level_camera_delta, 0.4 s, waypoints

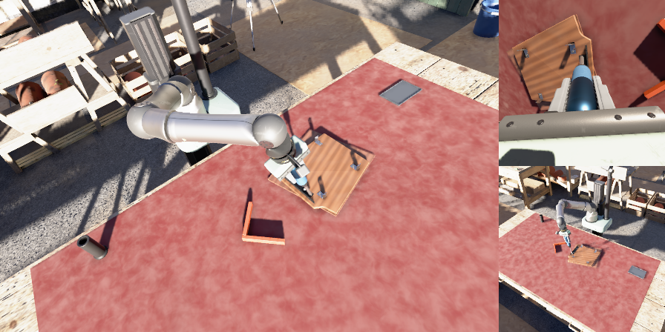R 45 636 468, 28 95 14, -77 31 -56, 32. Base. Camera 808, -11 77 62, 99 15 0

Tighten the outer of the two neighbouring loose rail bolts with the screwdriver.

R528494514490500519469 B500500500
